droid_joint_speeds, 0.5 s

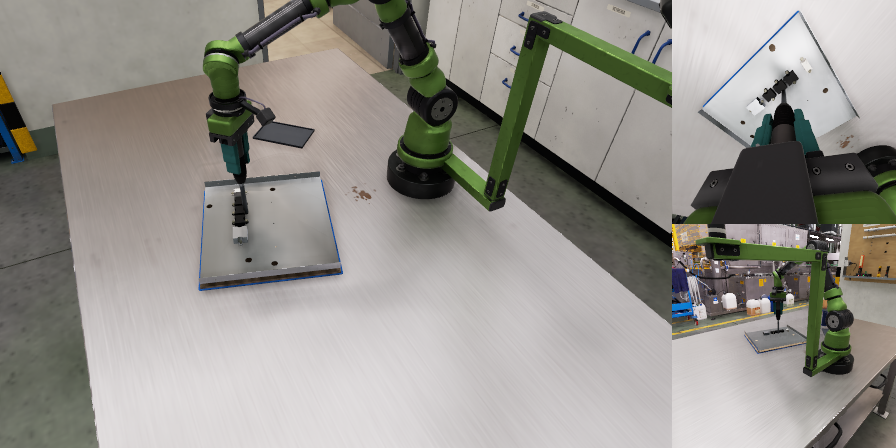R joints 4 25 -3 92 -20 75 17, 441 -46 155, -1 0 -100, -71 -70 0, 30. Camera 634 802 752, -33 -66 -67, -90 44 0

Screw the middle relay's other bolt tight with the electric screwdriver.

[0.00, 0.00, 0.00, 0.00, 0.00, 0.00, 0.00, 1.00]
